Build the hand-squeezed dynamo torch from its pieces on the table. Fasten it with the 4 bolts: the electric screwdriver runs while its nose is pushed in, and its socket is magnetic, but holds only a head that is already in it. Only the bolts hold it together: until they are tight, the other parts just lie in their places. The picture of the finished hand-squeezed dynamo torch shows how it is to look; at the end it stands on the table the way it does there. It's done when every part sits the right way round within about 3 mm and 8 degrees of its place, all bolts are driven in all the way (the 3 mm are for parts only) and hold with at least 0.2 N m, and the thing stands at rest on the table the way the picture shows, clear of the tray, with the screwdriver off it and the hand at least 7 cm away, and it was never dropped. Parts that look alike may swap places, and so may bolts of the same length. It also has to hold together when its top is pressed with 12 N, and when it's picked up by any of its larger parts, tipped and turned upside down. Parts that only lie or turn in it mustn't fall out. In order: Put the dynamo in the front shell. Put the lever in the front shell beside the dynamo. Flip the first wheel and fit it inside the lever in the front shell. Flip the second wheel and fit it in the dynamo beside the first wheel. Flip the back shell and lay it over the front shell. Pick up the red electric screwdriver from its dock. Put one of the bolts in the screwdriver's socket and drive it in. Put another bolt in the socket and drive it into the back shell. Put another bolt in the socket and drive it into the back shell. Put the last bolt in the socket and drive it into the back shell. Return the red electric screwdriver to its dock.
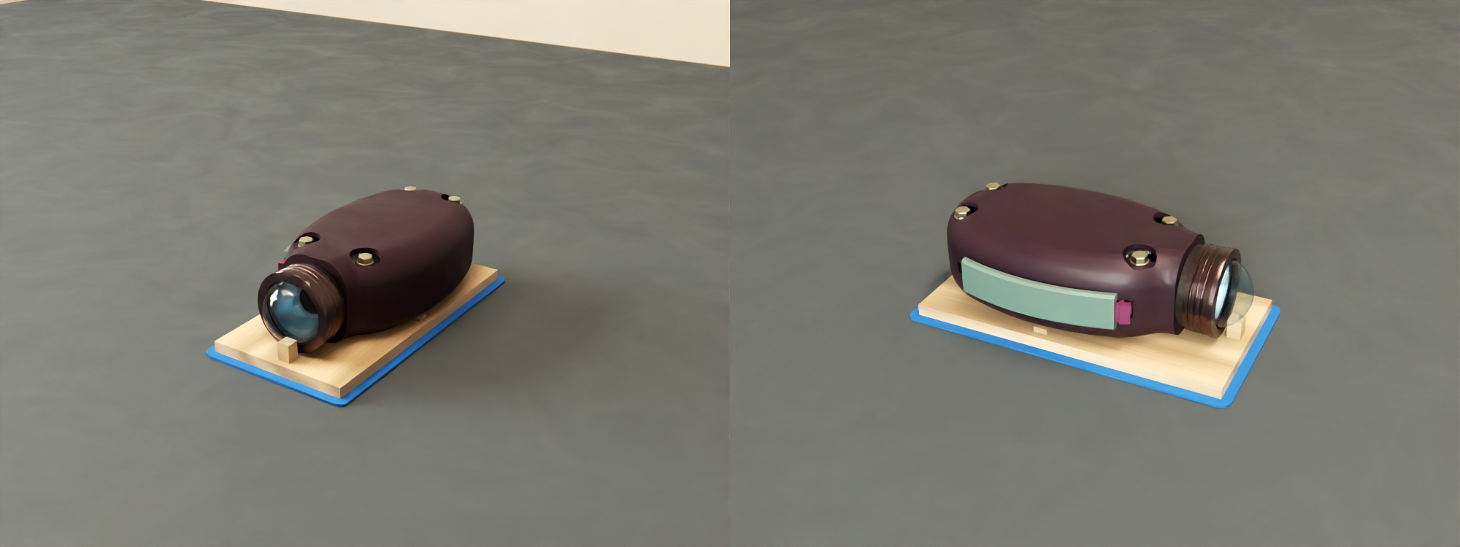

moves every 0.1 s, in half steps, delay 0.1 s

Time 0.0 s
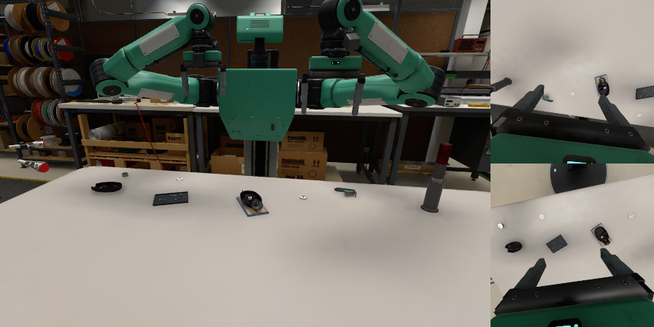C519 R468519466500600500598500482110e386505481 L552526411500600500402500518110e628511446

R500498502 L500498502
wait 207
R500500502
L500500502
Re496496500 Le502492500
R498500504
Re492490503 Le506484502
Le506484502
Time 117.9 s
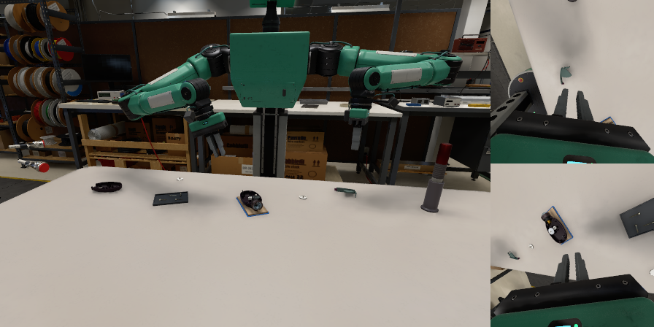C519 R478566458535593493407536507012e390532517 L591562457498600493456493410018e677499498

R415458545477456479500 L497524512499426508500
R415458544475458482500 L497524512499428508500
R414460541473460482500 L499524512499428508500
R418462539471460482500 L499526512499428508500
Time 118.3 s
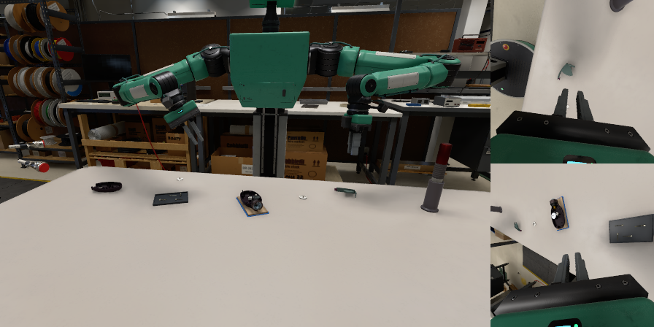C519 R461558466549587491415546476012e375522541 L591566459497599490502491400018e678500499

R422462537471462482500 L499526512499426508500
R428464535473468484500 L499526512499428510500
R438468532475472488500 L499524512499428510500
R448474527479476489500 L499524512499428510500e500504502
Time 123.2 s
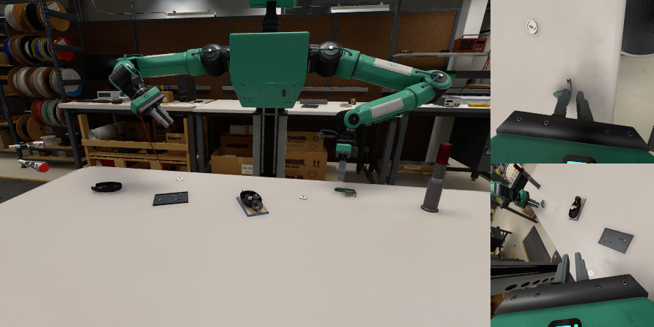C519 R434545479569571488443543430012e366496574 L589595469493597477542524588018e678514507

L508504496
L510502495
L510502495
L510504495
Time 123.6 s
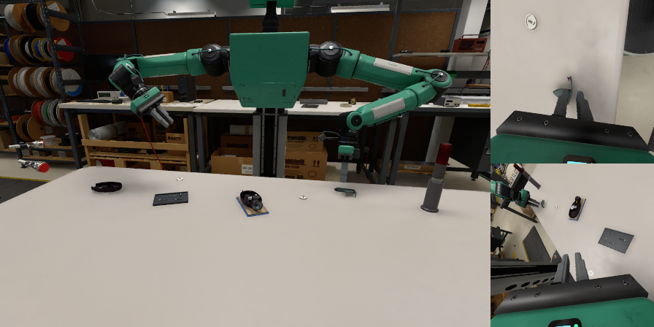C519 R434545479569571488443543430012e366496574 L590596468493597477542524588018e679513507

L510506495
L508506496498498500500
L506506496
L506506498
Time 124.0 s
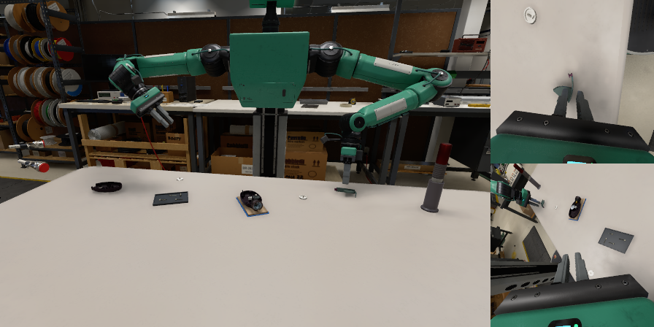C519 R434545479569571488443543430012e366496574 L592597467493597476541525588018e679513508

L506508500
L506508500
L504508498
L502508498
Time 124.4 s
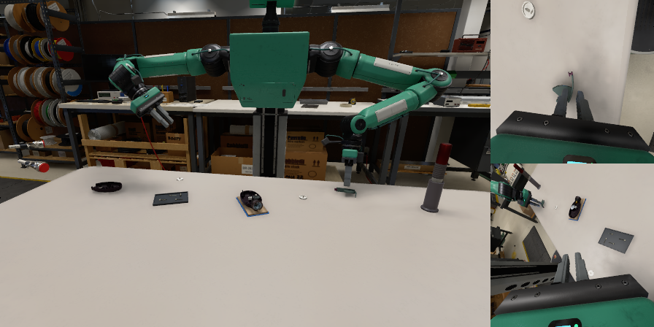C519 R434545479569571488443543430012e366496574 L593599466493597476541525588018e679513508

L500508498
L500508498
L498508498
hold
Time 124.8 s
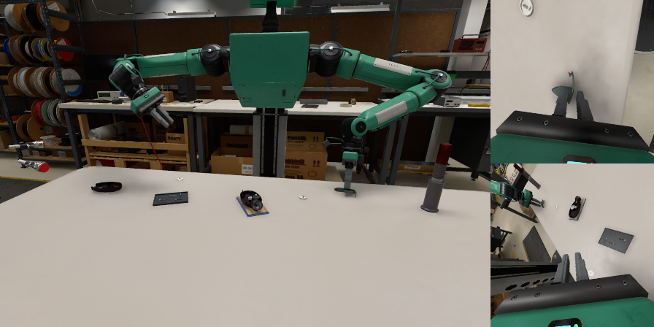C519 R434545479569571488443543430012e366496574 L593601465493597476541525588018e679514508

L500502500
L502502500
hold
L500502500
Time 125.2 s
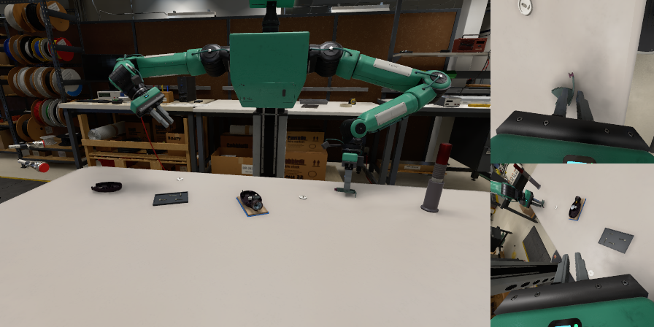C519 R434545479569571488443543430012e366496574 L593602465493597476541525588018e678515507

L500504500
L500506500
L500498502
hold
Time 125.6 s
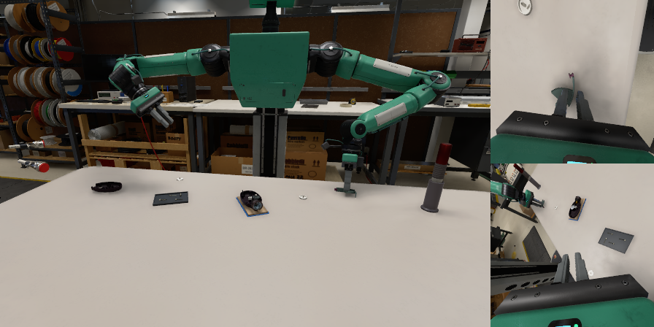C519 R434545479569571488443543430012e366496574 L593602465493597476541525588018e678515507

hold
hold
hold
hold
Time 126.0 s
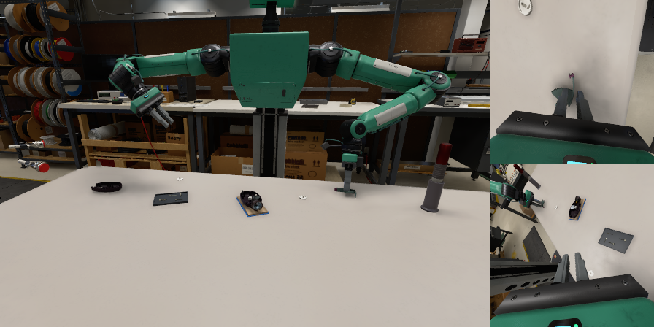C519 R434545479569571488443543430012e366496574 L593602465493597476541525588018e678515507

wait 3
L502500502
L502500502500500500482
hold
hold
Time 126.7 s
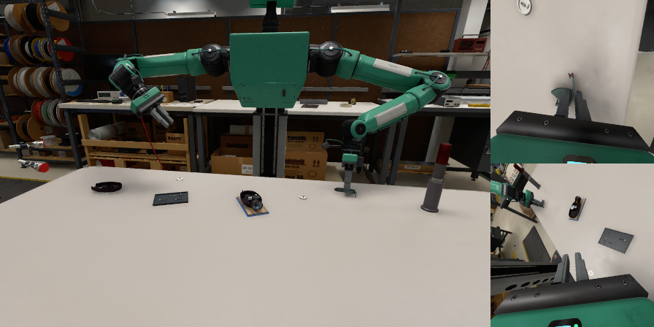C519 R434545479569571488443543430012e366496574 L593602465493597476541525588003e678515507

hold
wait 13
R494498504 L502492502
R478498507 L502476502500504498500
R468500508496496500500 L498456502500516496500
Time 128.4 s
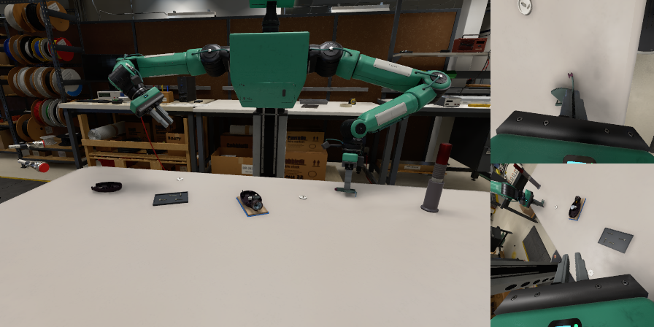C519 R433545479569571488444543430012e366496574 L593601465493597476541525588003e678515508

R468502508486486503500 L490438503499532492500
R476502508474474506500 L480434499499548488500
R484500505462462506500 L468440494499562484500
R492498503458456507500 L455454491499570484500
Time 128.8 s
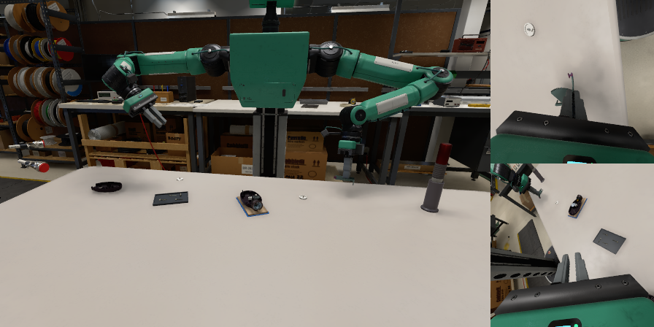C519 R427545480569571487453531417012e366492576 L590589465493597478565521573003e679511507

R496498502458456509500 L445468487501572484500
R496498502458460507500 L439480486501572484500e454530431
R496498502462464506500 L435490486499572484500
R496498502468468506500 L433494486499572486500
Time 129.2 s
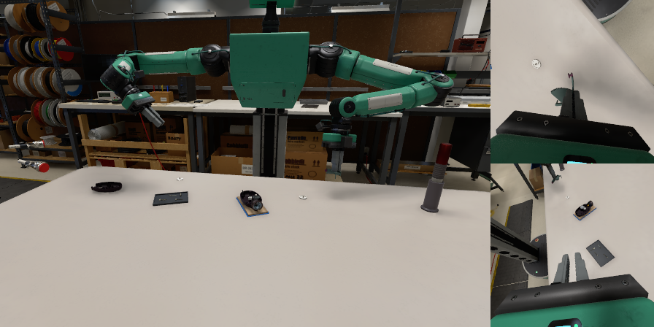C519 R426545480570571487481501402012e366492577 L578583462495598481595511529003e672516495

R498498504474474506500 L433498486499572486500
R500498502480480503500 L435500486499572486500e438516434
R500498502484484503500 L437498486499572488500
R498498502490490503500 L437496486501572488500
